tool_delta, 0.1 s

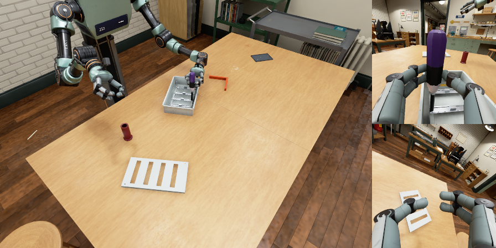R -269 513 635, 61 36 -71, -53 -49 -70, 20, tips 0 -19 129, 12 18 131, -12 18 131. L 33 738 1035, -28 11 -95, -96 -1 28, 24, tips 0 22 145, 12 -20 146, -12 -20 146. Base. Camera 877, -1 72 69, 100 1 0

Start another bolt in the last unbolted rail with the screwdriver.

R500500500t500501500i500500500m500500500 L495500501500500500485t500477491i500518493m500517493 B500500500
